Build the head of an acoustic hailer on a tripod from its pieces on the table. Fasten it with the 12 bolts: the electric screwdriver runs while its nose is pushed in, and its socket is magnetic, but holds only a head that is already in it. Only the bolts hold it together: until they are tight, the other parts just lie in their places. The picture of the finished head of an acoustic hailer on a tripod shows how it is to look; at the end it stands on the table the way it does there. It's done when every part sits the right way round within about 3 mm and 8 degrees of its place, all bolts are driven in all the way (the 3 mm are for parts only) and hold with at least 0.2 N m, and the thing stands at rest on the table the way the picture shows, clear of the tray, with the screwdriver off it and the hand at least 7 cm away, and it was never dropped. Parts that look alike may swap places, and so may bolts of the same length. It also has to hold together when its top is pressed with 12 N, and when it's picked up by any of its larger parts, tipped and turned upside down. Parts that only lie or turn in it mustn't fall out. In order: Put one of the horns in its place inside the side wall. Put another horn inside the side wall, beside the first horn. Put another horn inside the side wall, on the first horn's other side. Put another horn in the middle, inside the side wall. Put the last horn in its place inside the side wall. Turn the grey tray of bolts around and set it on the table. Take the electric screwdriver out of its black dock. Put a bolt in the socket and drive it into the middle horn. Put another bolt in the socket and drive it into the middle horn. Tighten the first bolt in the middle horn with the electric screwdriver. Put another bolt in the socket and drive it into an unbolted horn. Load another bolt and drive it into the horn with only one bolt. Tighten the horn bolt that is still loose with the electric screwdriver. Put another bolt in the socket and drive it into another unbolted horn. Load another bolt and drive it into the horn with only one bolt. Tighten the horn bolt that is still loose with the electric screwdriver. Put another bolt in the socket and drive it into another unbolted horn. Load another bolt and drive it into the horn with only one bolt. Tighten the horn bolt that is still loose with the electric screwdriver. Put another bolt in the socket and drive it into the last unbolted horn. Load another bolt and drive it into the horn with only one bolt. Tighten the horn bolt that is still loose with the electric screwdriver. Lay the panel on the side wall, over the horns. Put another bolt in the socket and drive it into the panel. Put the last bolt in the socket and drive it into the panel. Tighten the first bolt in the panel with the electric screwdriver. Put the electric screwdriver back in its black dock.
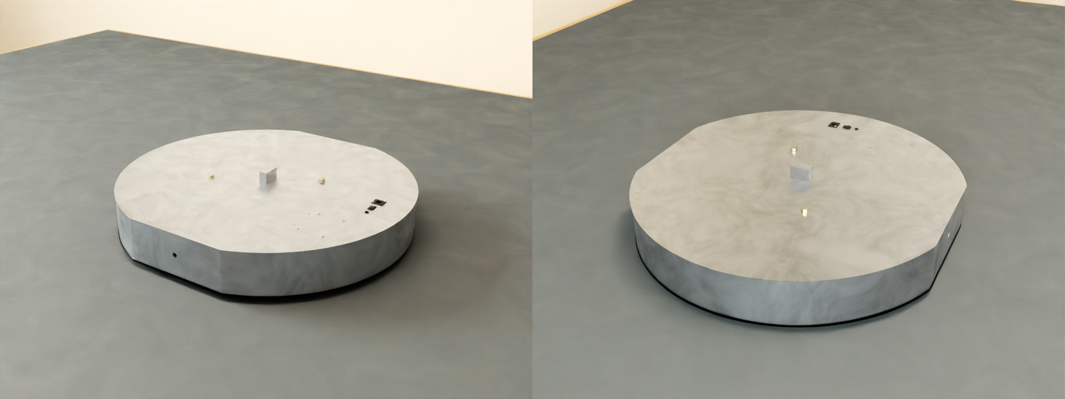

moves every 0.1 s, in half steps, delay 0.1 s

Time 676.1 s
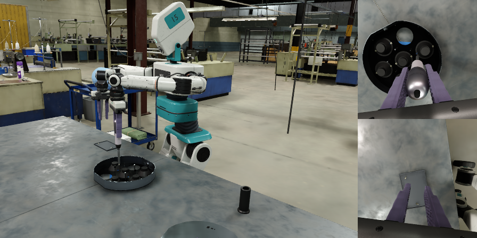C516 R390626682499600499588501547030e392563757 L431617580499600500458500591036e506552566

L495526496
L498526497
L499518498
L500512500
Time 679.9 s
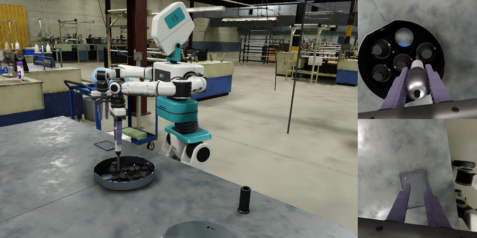C516 R390626682499600499588501547030e392563757 L431625579499600499458500591036e506555566

L499500498
hold
hold
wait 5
L500502500
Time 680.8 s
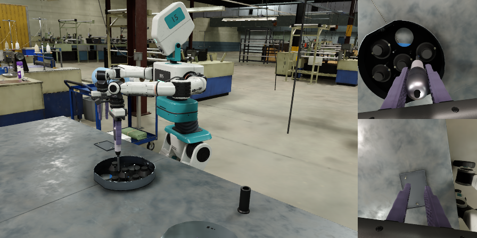C516 R390626682499600499588501547030e392563757 L430625579499600500458500591036e506555566

L500504500
L500508500
L500510500
L500510500
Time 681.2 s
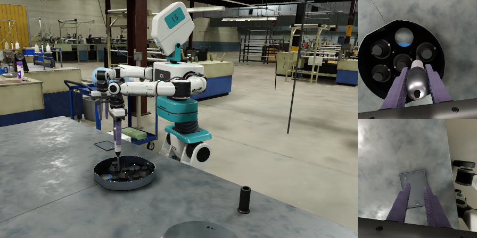C516 R390626682499600499588501547030e392563757 L430625579499600500458500591036e506555566

hold
hold
hold
hold
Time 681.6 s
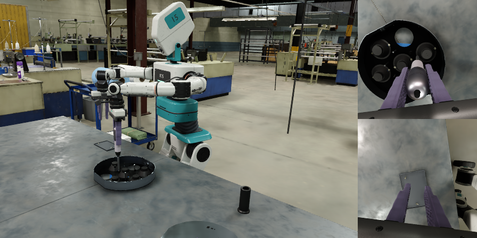C516 R390626682499600499588501547030e392563757 L430626579500600500458500591036e506555566

hold
hold
hold
hold
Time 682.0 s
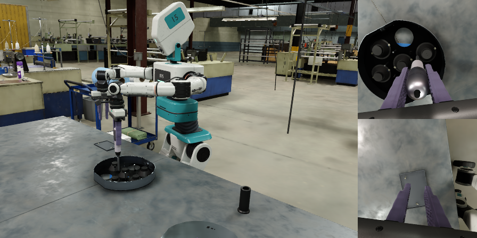C516 R390626682499600499588501547030e392563757 L430626579499600500458500591036e506555566

hold
L500502500
L500500500
L500500500
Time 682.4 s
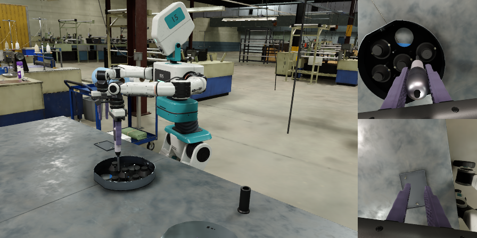C516 R390626682499600499588501547030e392563757 L430625579500600500458500591036e506555566

hold
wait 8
L500506500
hold
L500508500
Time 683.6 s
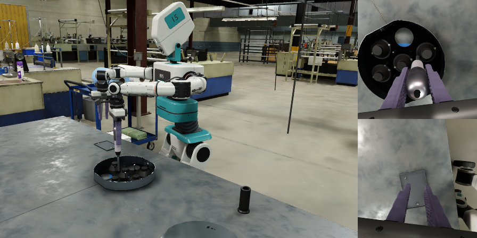C516 R390626682499600499588501547030e392563757 L430626579499600500458500591036e506555566

hold
L499508498
L499508498
L500510500
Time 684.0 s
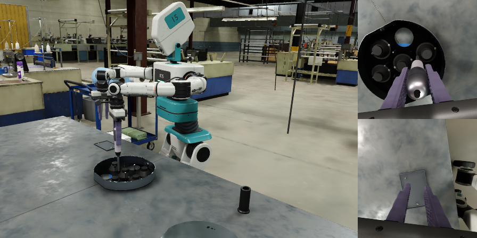C516 R390626682499600499588501547030e392563757 L430626579500600500458500591036e506556566

hold
hold
L500508500
hold
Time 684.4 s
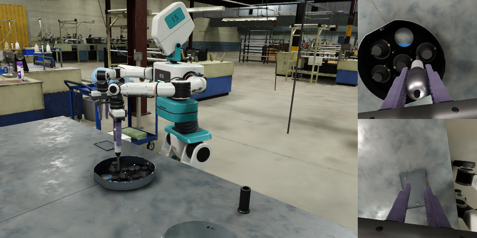C516 R390626682499600499588501547030e392563757 L430626579500600499458500591036e506556566

hold
hold
hold
hold
